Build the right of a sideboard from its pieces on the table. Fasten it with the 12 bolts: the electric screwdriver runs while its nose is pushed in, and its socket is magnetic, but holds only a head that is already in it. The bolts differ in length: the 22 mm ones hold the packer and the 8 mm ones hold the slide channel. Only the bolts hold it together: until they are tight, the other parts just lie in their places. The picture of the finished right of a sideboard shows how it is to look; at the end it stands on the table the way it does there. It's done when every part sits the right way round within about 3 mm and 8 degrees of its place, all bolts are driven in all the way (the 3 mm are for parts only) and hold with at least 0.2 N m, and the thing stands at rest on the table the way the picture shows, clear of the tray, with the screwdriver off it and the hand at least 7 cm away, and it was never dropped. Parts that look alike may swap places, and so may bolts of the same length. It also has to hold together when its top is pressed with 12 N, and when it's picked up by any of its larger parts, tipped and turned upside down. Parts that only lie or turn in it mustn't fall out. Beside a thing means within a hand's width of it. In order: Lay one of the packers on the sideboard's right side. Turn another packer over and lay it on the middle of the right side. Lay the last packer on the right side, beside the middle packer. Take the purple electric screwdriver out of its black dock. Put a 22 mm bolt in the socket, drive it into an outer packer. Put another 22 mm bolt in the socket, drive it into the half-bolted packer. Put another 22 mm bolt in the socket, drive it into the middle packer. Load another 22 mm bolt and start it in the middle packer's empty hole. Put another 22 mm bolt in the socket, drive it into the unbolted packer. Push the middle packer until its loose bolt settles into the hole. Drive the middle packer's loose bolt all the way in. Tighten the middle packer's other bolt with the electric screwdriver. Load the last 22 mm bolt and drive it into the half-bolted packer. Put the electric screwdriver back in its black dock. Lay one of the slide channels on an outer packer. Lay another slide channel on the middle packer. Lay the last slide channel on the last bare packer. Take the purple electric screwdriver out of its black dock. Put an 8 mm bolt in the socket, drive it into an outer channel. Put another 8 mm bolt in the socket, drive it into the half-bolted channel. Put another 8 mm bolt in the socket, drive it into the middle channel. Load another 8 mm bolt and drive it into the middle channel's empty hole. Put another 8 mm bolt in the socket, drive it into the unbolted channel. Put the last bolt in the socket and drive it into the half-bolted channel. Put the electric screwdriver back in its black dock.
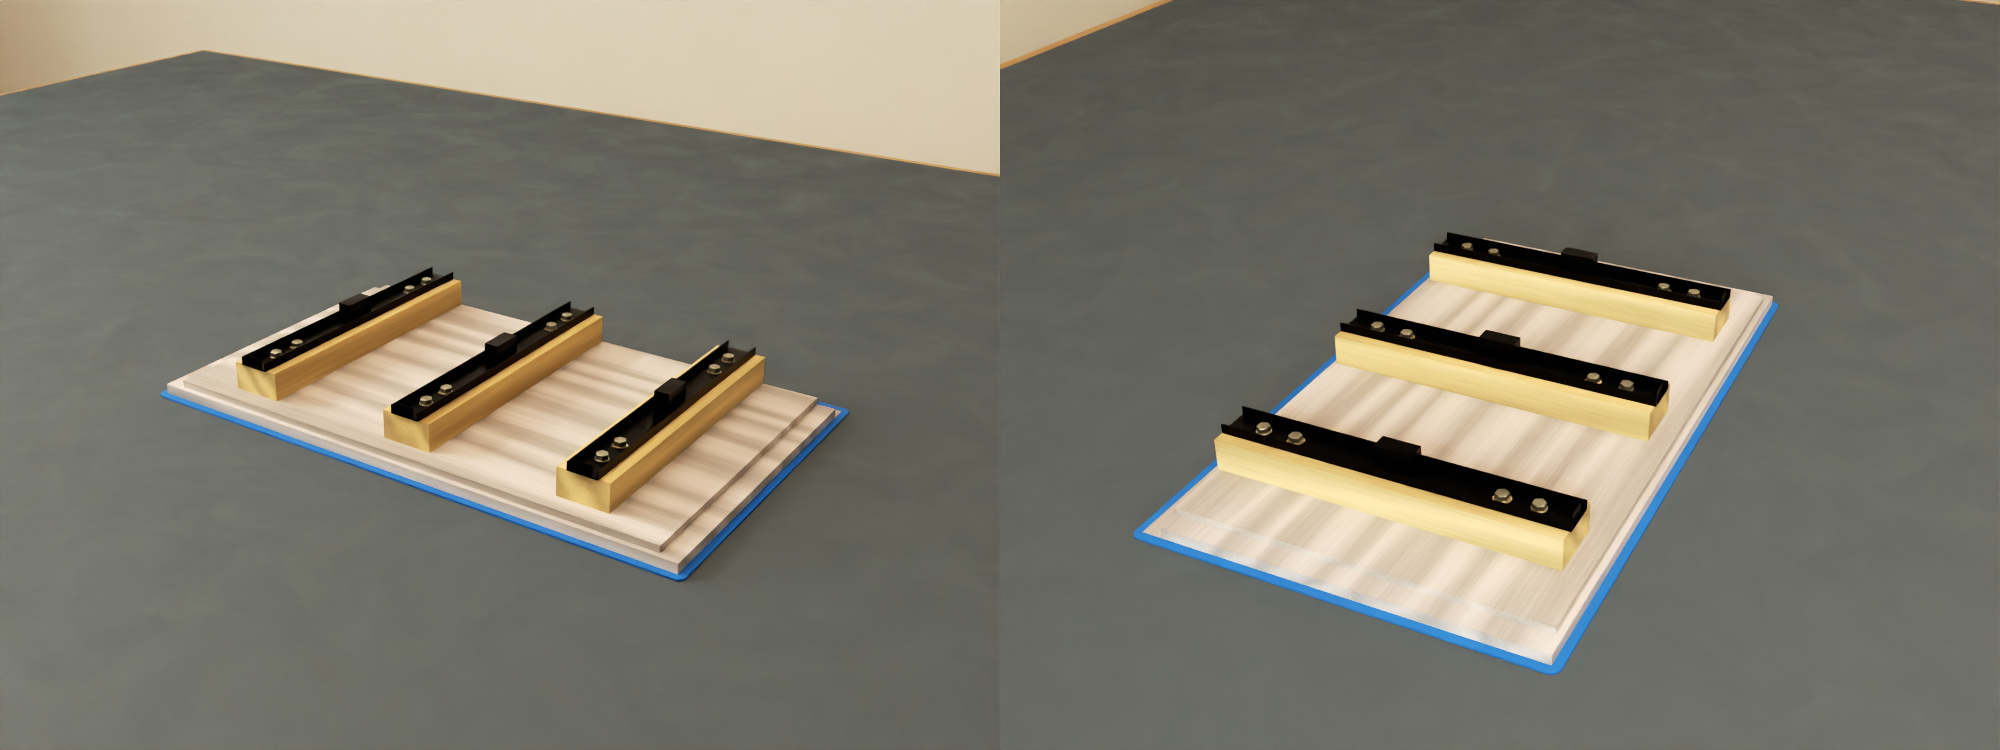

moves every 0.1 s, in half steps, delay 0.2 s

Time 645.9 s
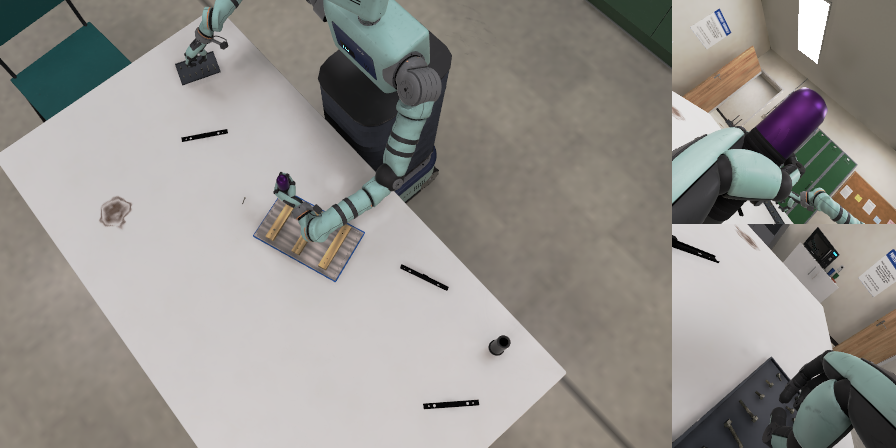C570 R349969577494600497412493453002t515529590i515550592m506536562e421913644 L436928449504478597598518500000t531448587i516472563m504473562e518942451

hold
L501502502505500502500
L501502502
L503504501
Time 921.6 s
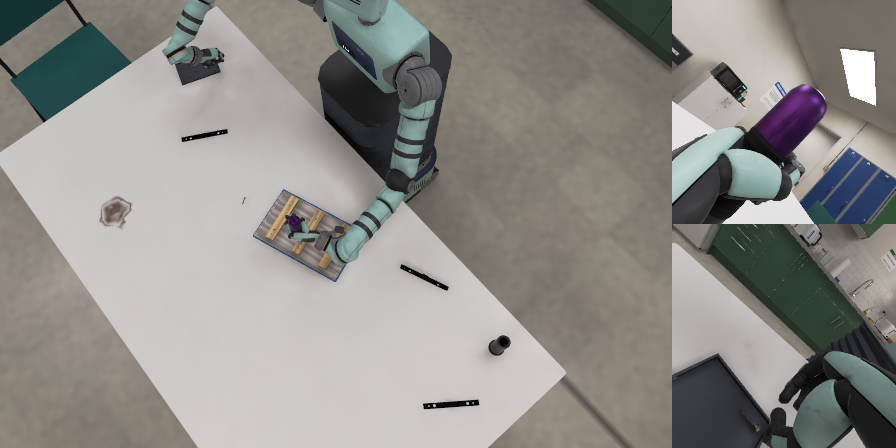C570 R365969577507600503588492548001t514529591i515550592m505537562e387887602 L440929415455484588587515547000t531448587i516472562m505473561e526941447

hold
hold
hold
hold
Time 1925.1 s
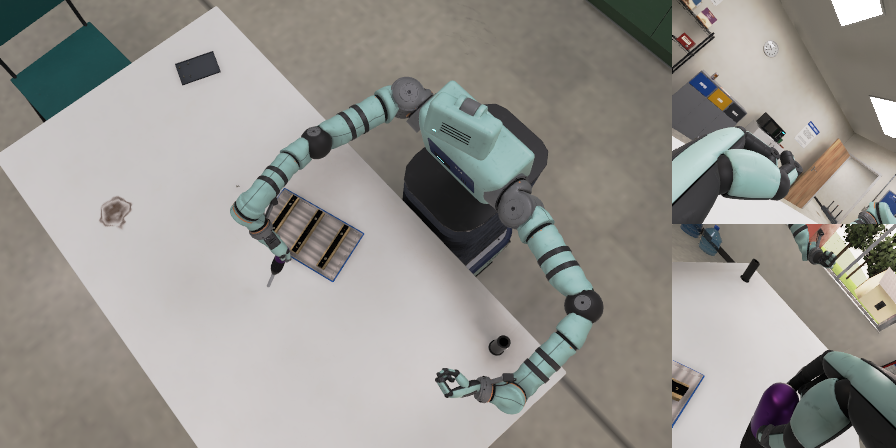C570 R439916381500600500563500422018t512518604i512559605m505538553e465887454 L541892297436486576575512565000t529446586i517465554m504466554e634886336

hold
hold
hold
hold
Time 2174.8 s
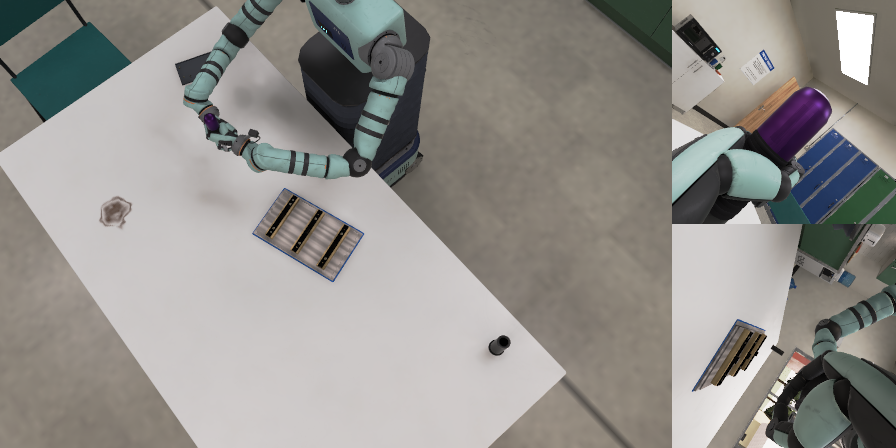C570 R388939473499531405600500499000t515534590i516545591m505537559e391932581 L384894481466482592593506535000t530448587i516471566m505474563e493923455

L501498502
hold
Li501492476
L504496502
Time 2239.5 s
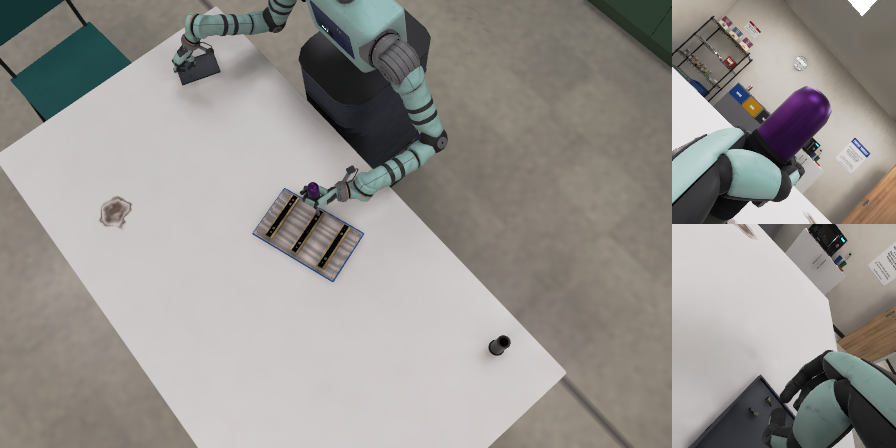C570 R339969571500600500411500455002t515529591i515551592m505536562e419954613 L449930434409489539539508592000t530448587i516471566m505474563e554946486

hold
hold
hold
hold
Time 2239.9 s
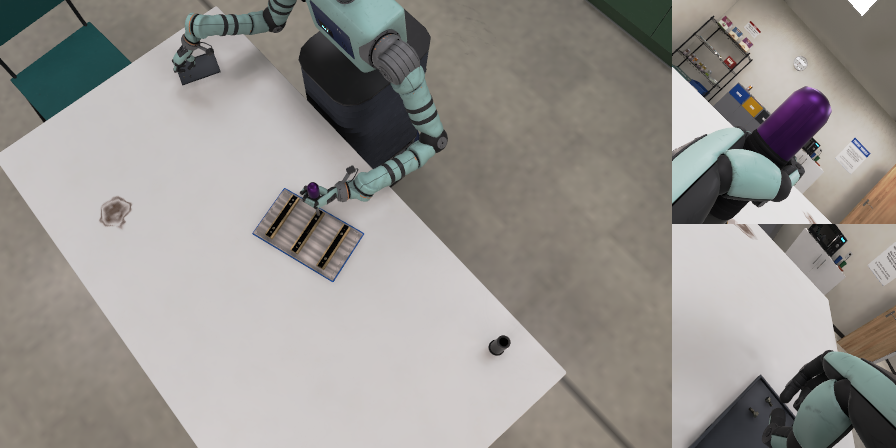C570 R339969571500600500411500455002t515529591i515551592m505536562e419954613 L449930434409489539539508592000t530448587i516471566m505474563e554946486

hold
hold
Lm500486484
hold
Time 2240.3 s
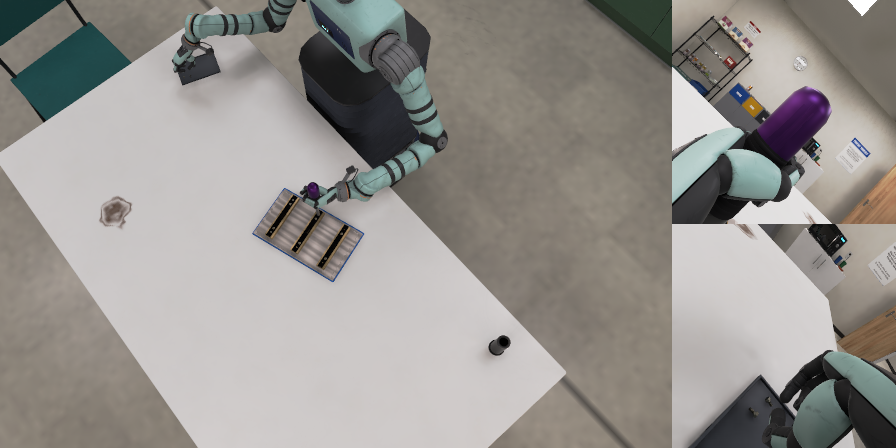C570 R339969571500600500411500455002t515529591i515551592m505536562e419954613 L449930434409489539539508592000t530448587i516471566m505474563e554946486

hold
hold
hold
hold
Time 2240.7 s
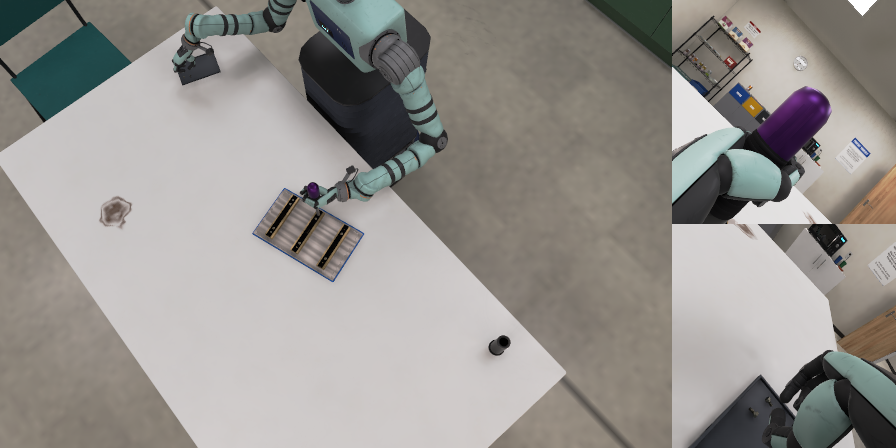C570 R339969571500600500411500455002t515529591i515551592m505536562e419954613 L449930434409489539539508592000t530448587i516471566m505474563e554946486

hold
hold
hold
hold
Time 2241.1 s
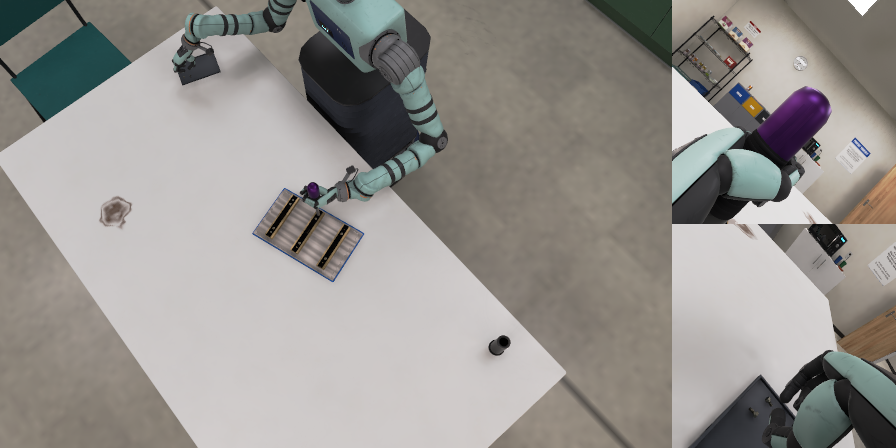C570 R339969571500600500411500455002t515529591i515551592m505536562e419954613 L449930434409489539539508592000t530448587i516471566m505474563e554946486

hold
hold
Lm499487483
hold
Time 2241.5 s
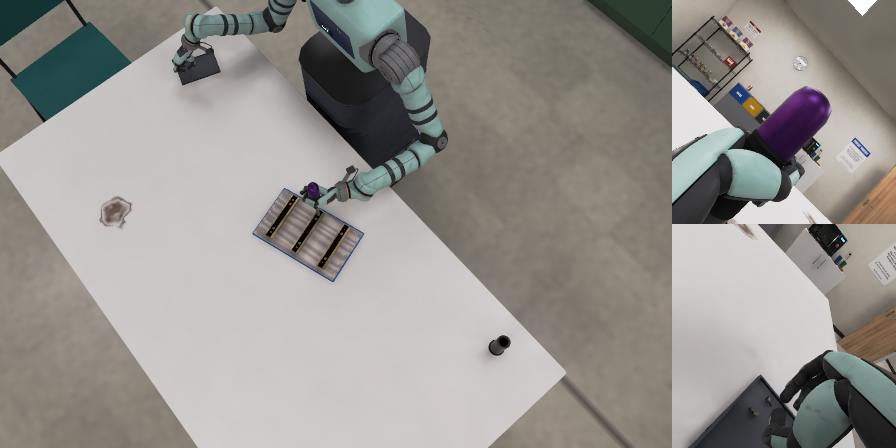C570 R339969571500600500411500455002t515529591i515551592m505536562e419954613 L449930434409489539539508592000t530448587i516471566m505474563e554946486

hold
hold
Lm500487483
hold
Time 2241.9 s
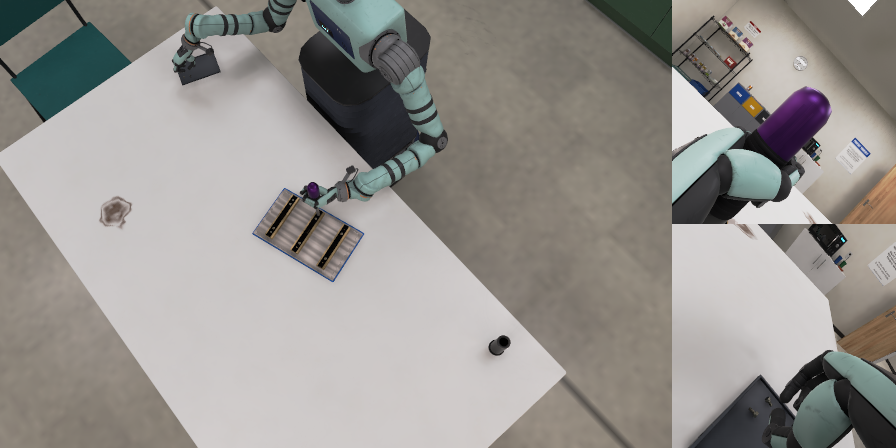C570 R339969571500600500411500455002t515529591i515551592m505536562e419954613 L449929434409489539539508592000t530448587i516471566m504474563e554946486

hold
hold
hold
Li500492476m501487483
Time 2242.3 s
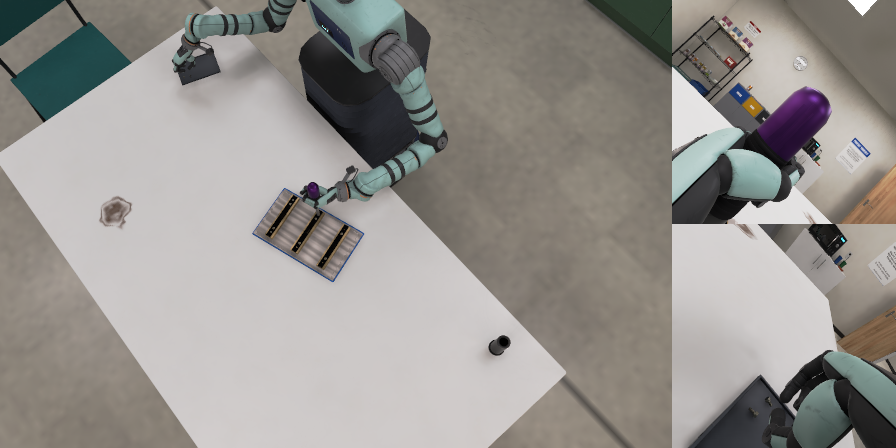C570 R339969571500600500411500455002t515529591i515551592m505536562e419954613 L449929434409489539539508592000t530448587i516471566m504474563e554946486

hold
hold
hold
hold
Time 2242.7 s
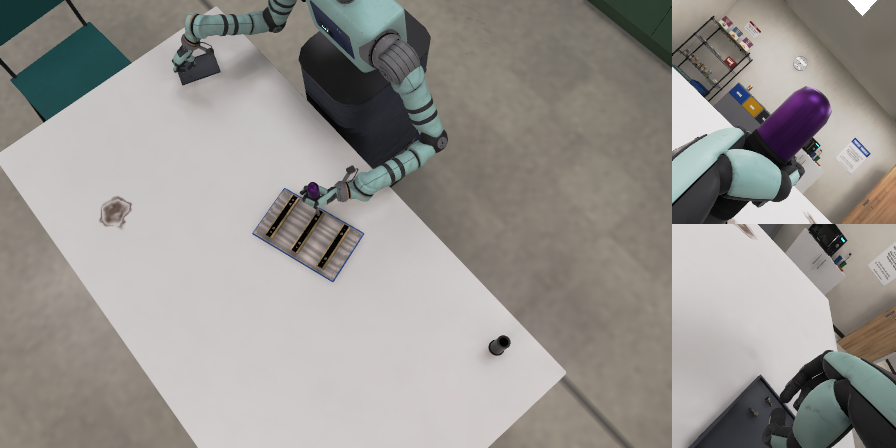C570 R339969571500600500411500455002t515529591i515551592m505536562e419954613 L449930434409489539539508592000t530448587i516471566m505474563e554946486

Li501492476
hold
hold
hold
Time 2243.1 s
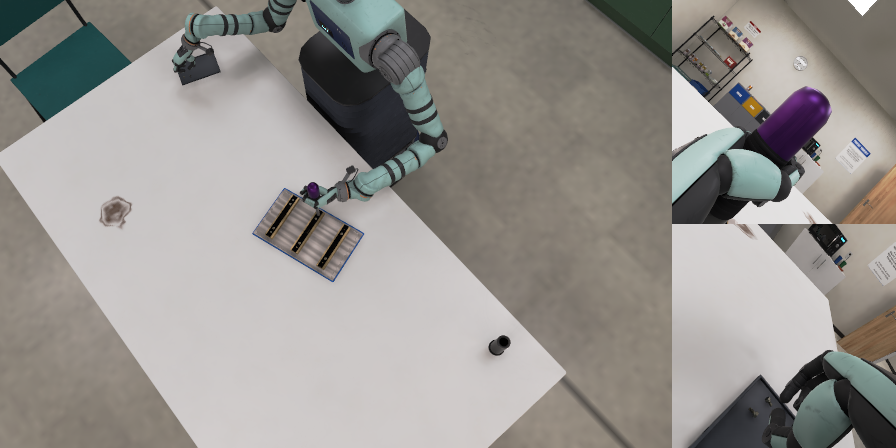C570 R339969571500600500411500455002t515529591i515551592m505536562e419954613 L449930434409489539539508592000t530448587i516471566m505474563e554946486

hold
Lm500487483
hold
hold
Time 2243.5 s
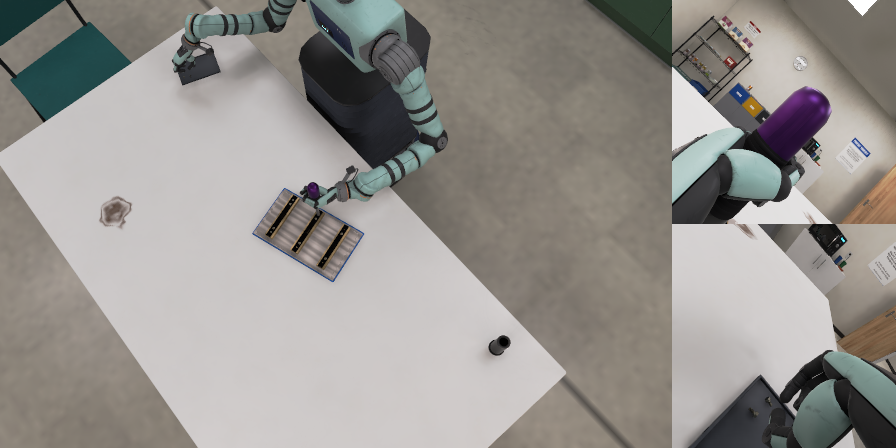C570 R339969571500600500411500455002t515529591i515551592m505536562e419954613 L449930434409489539539508592000t530448587i516471566m505474563e554946486

hold
hold
hold
hold
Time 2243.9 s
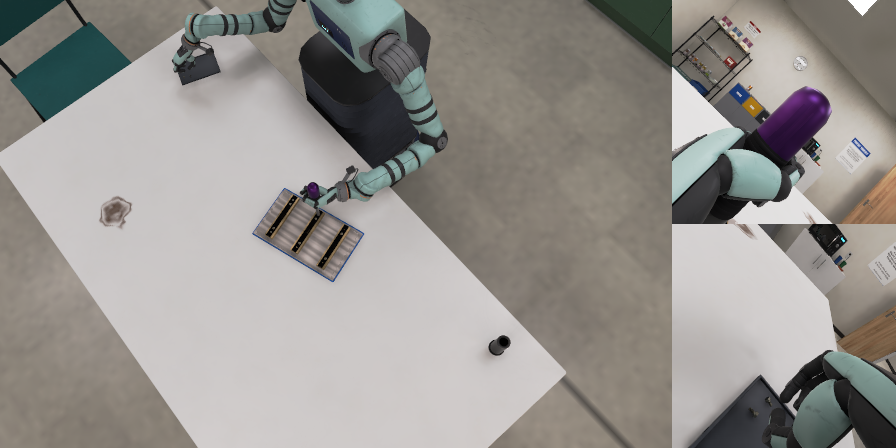C570 R339969571500600500411500455002t515529591i515551592m505536562e419954613 L449930434409489539539508592000t530448587i516471566m505474563e554946486

hold
hold
hold
hold
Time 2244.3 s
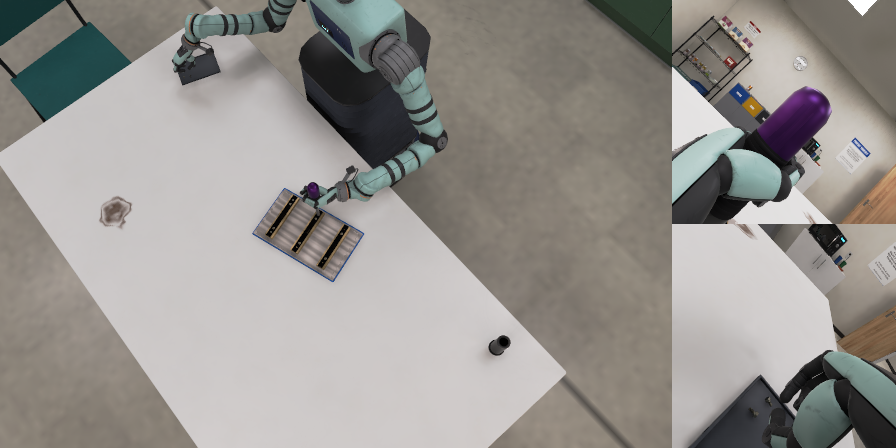C570 R339969571500600500411500455002t515529591i515551592m505536562e419954613 L449930434409489539539508592000t530448587i516471566m505474563e554946486

hold
hold
hold
hold
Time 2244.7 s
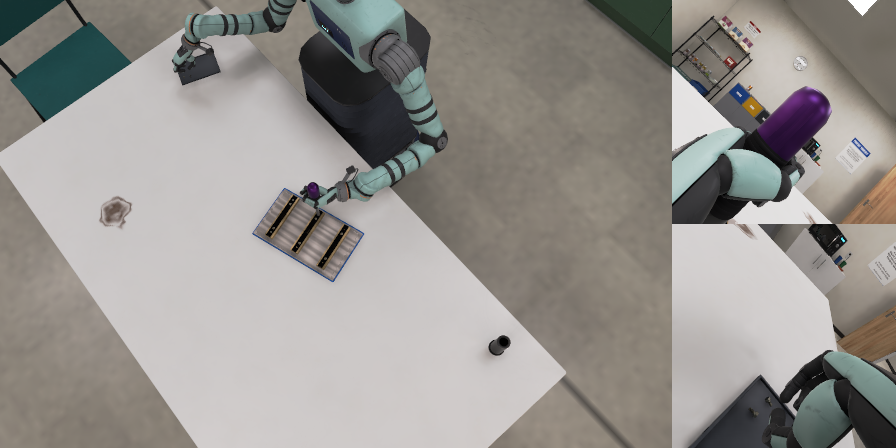C570 R339969571500600500411500455002t515529591i515551592m505536562e419954613 L449930434409489539539508592000t530448587i516471566m505474563e554946486

hold
L501498502
L501502502
L501504502m499487483
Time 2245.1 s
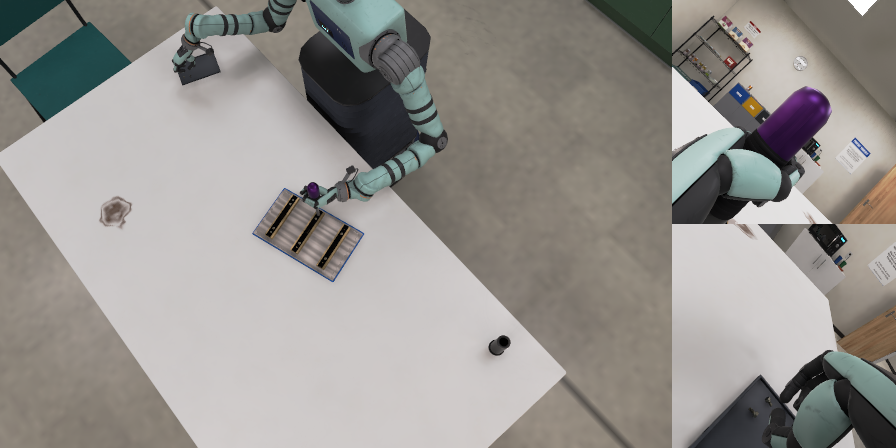C570 R339969571500600500411500455002t515529591i515551592m505536562e419954613 L449930434409489539539508592000t530448587i516471566m505474563e554946486

L501504502
hold
L501504502501500502500
Lm500487483
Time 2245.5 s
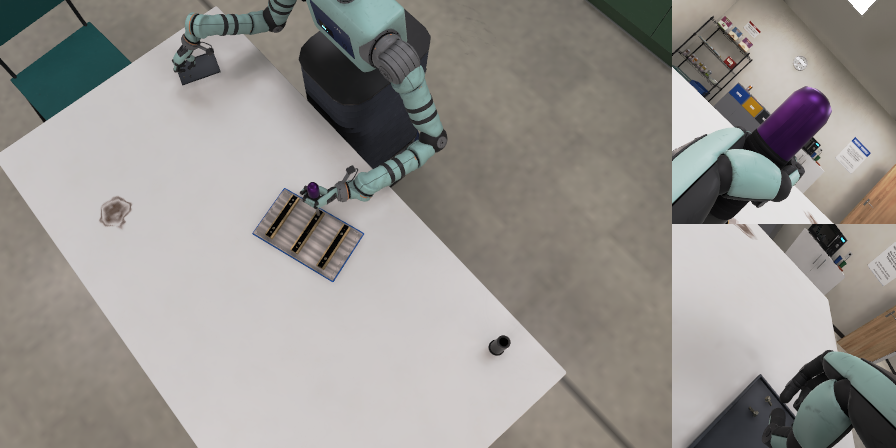C570 R339969571500600500411500455002t515529591i515551592m505536562e419954613 L449930434409490539539508592000t530448587i516471566m504474563e554946486

hold
L500504500
hold
hold
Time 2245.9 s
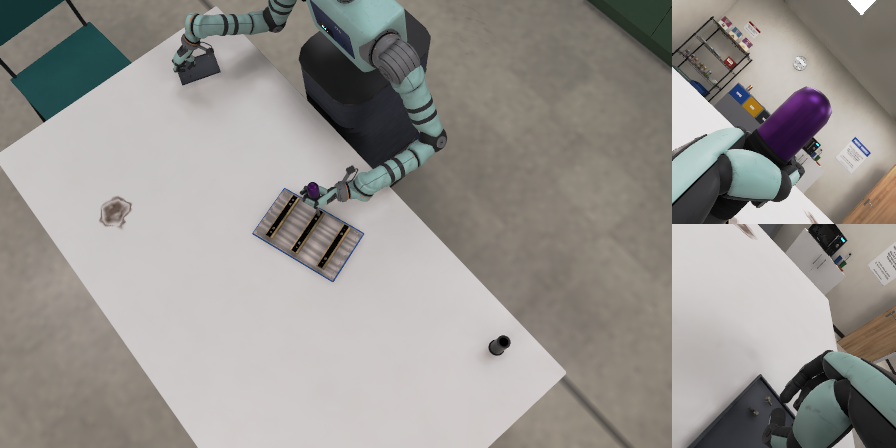C570 R339969571500600500411500455002t515529591i515551592m505536562e419954613 L449930434409490539539508592000t530448587i516471566m504474563e554947486

L503504501502500503500m501487483
hold
hold
L500506500
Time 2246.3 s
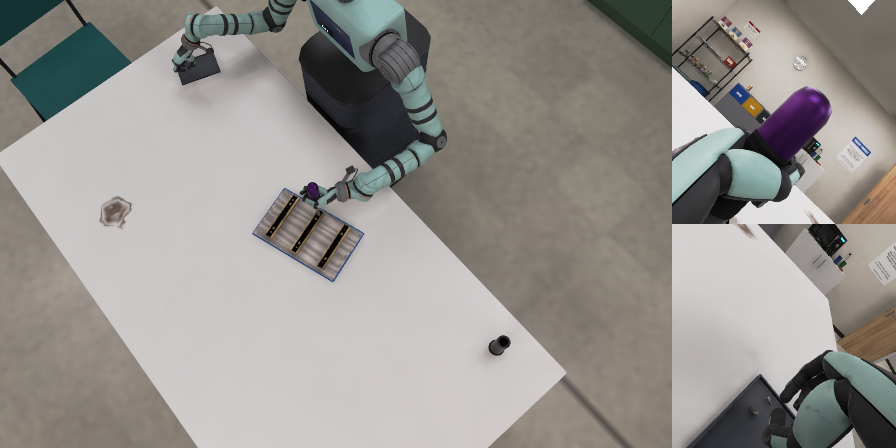C570 R339969571500600500411500455002t515529591i515551592m505536562e419954613 L449931434409490539539508592000t530448587i516471566m505474563e553947486

hold
hold
L502504499
hold
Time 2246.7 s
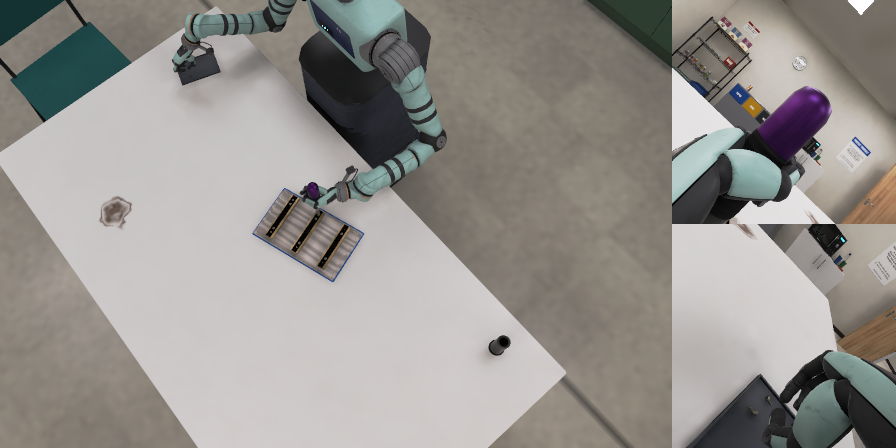C570 R339969571500600500411500455002t515529591i515551592m505536562e419954613 L448931434409491539539509592000t530448587i516471566m505474563e553947486

hold
Lm499487483
hold
hold
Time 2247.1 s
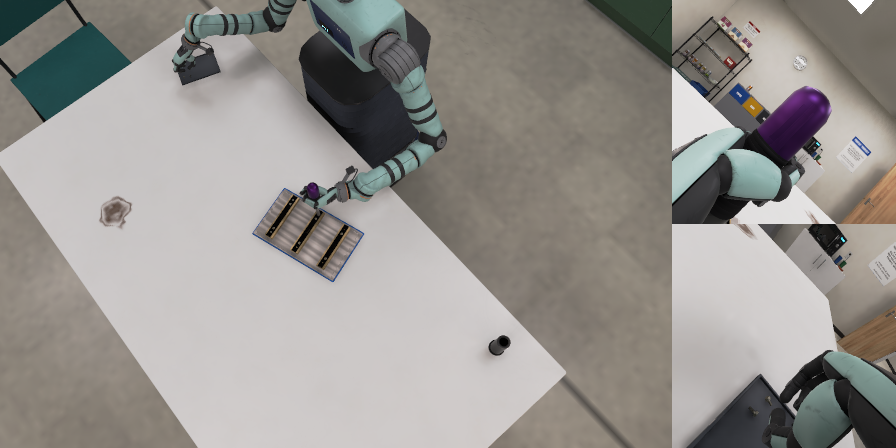C570 R339969571500600500411500455002t515529591i515551592m505536562e419954613 L448931434408491539539508592000t530448587i516471566m505474563e553947486

hold
L503502501
hold
L502504499
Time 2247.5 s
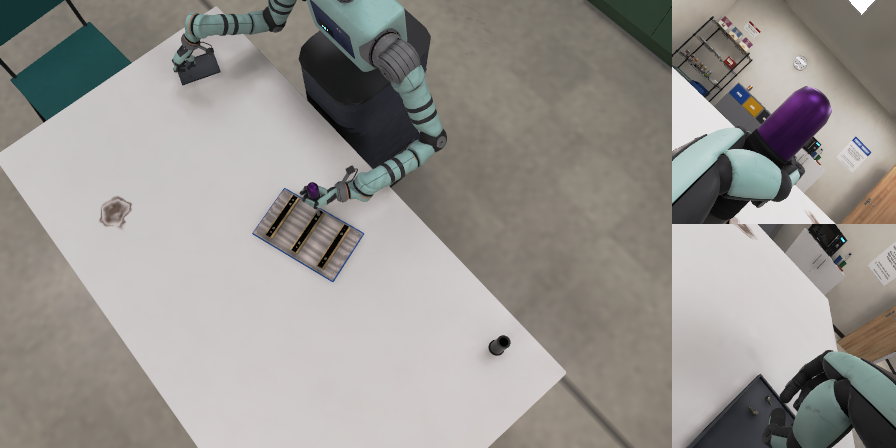C570 R339969571500600500411500455002t515529591i515551592m505536562e419954613 L448931434408491539538508592000t530448587i516471566m504474563e554947486

hold
L501504502
hold
Lm500487483
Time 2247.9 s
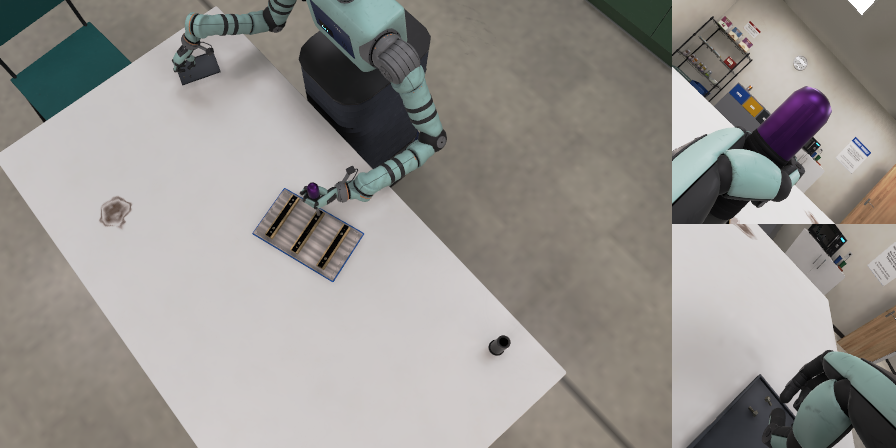C570 R339969571500600500411500455002t515529591i515551592m505536562e419954613 L449931434409490539538508592000t530448587i516471566m504474563e553947486

hold
hold
hold
L502506499
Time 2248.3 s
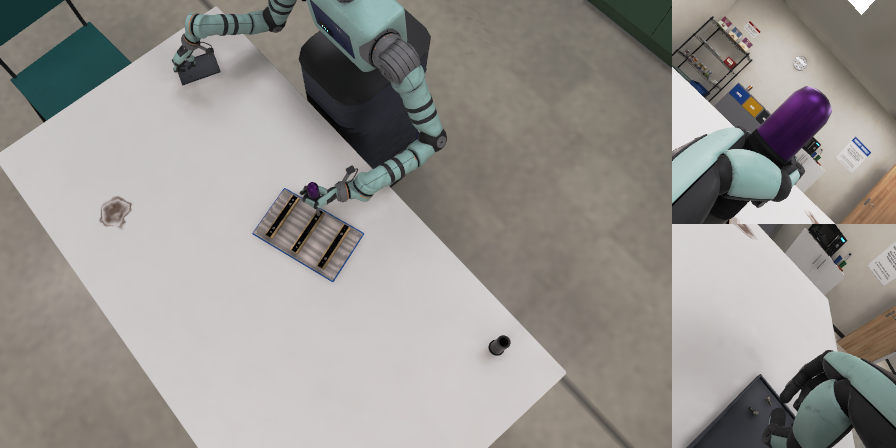C570 R339969571500600500411500455002t515529591i515551592m505536562e419954613 L448931434409490539539508592000t530448587i516471566m504474563e553947486

Lm501487482
hold
hold
hold
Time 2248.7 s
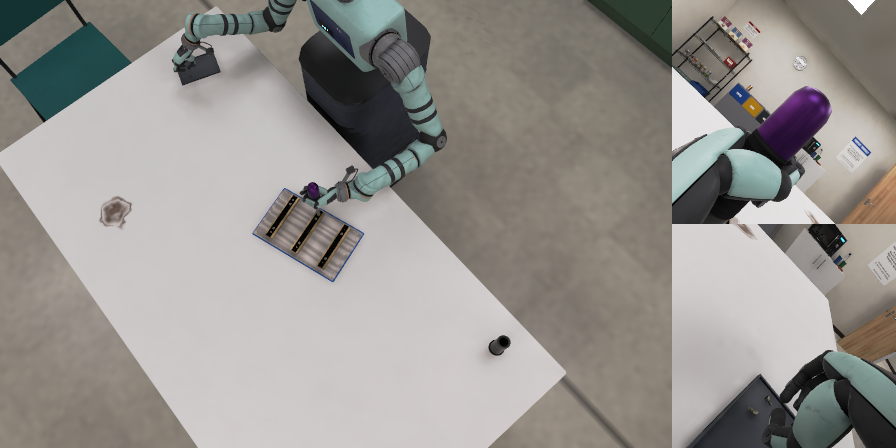C570 R339969571500600500411500455002t515529591i515551592m505536562e419954613 L449931434409490539539508592000t530448587i516471566m505474563e553947486

Lm500487483
hold
Le457536545
hold
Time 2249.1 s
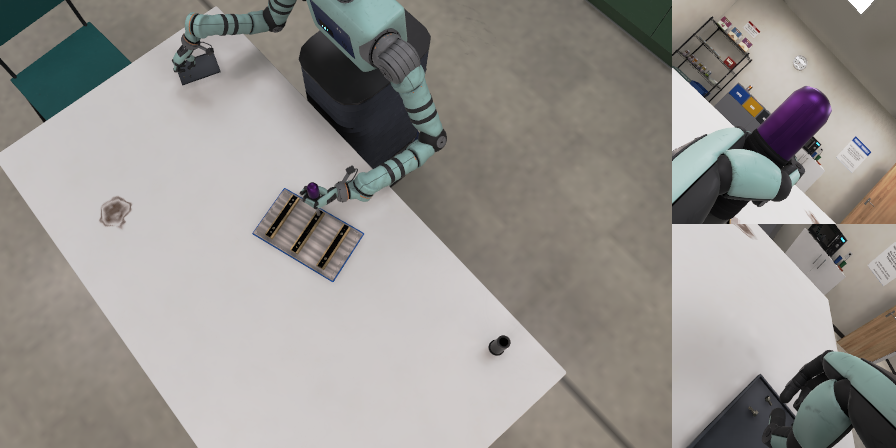C570 R339969571500600500411500455002t515529591i515551592m505536562e419954613 L448931434408491539539508592000t530448587i516471566m505474563e553947486

hold
Li500492476
Lm499487483
hold
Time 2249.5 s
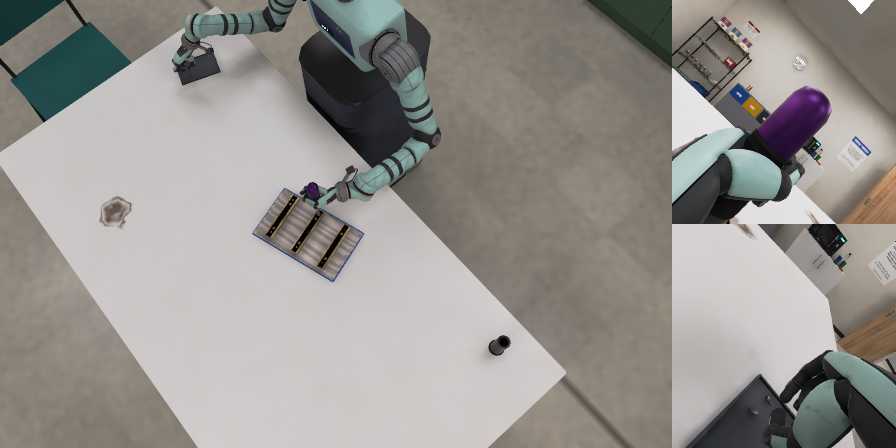C570 R339969571500600500411500455002t515529591i515551592m505536562e419954613 L448931434408491539539509592000t530448587i516471566m505474563e549950490

hold
hold
hold
hold
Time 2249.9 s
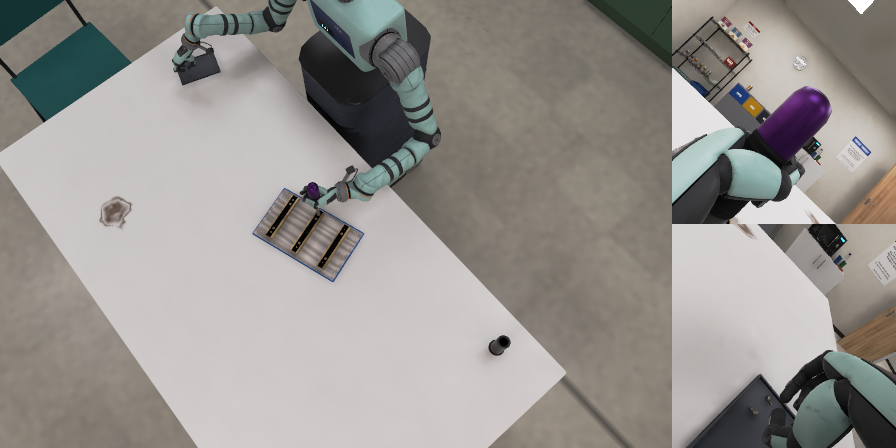C570 R339969571500600500411500455002t515529591i515551592m505536562e419954613 L448931434408491539539508592000t530448587i516471566m504474563e549950490

hold
L502504499
L503498501
L503494501506500506500
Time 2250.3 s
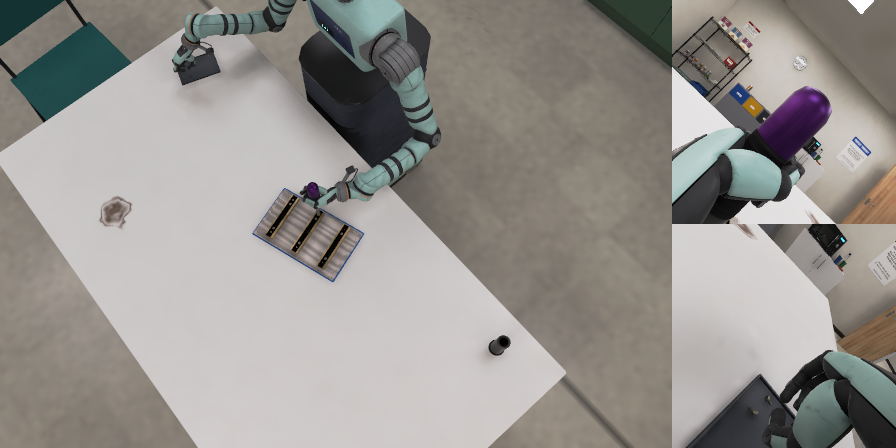C570 R339969571500600500411500455002t515529591i515551592m505536562e419954613 L448931434408491539538508592000t530448587i516471566m504474563e549950490

L501494502i501492476
L499496503m501487483
hold
hold
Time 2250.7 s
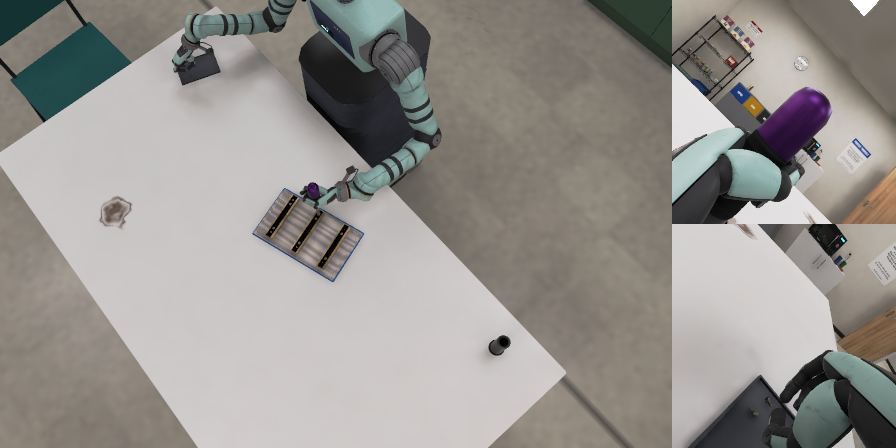C570 R339969571500600500411500455002t515529591i515551592m505536562e419954613 L449930434409489539538507592000t530448587i516471566m504474563e550950490

L499500503
hold
hold
hold
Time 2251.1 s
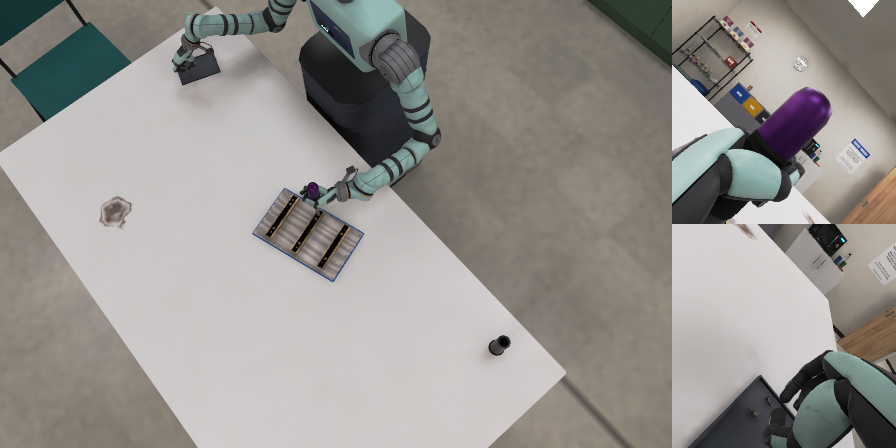C570 R339969571500600500411500455002t515529591i515551592m505536562e419954613 L448930434409488539538508592000t530448587i516471566m505474563e549950490

hold
hold
hold
hold
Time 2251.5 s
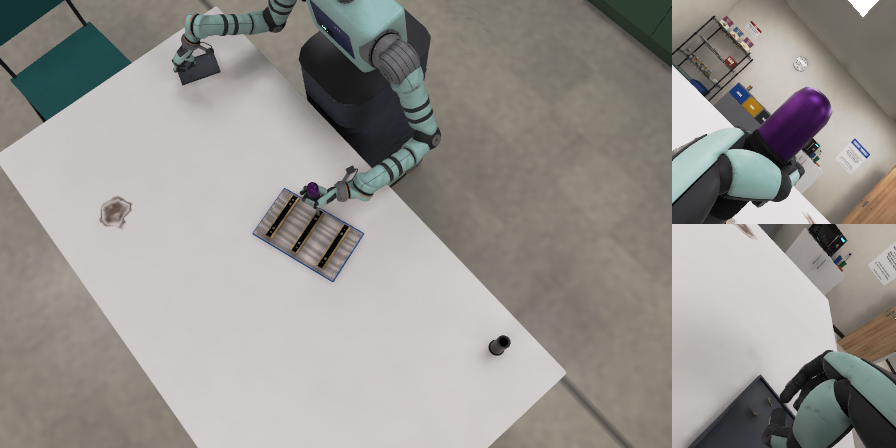C570 R339969571500600500411500455002t515529591i515551592m505536562e419954613 L448930434409489539538508592000t530448587i516471566m505474563e549950490

hold
hold
hold
hold
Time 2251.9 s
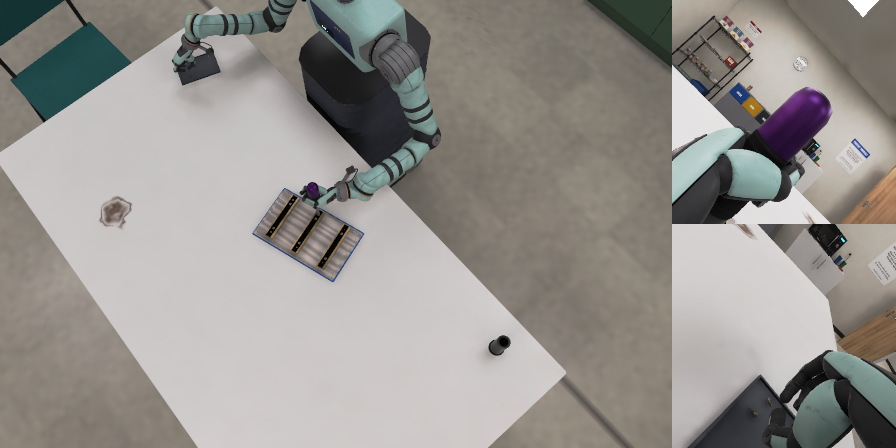C570 R339969571500600500411500455002t515529591i515551592m505536562e419954613 L448930434409489539538508592000t530448587i516471566m505474563e549950490

Lm500486484
hold
hold
L499500503501500502500
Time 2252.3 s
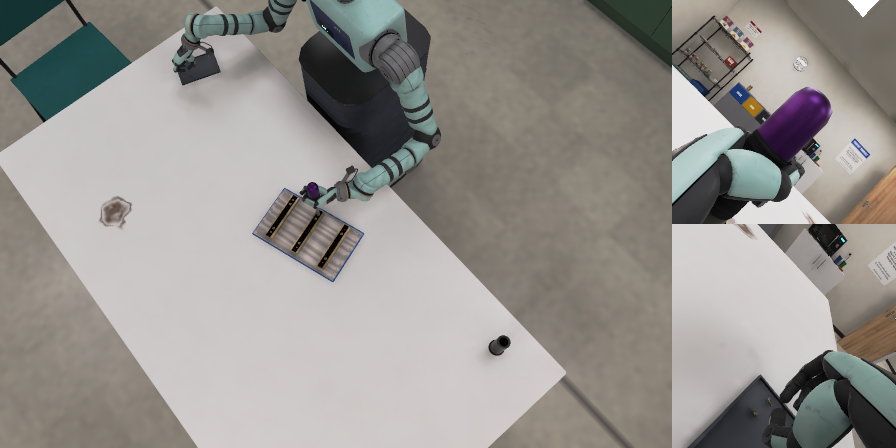C570 R339969571500600500411500455002t515529591i515551592m505536562e419954613 L448930434409489539538508592000t530448587i516471566m505474563e549950490

L499502503
L501504502
L501504502
hold
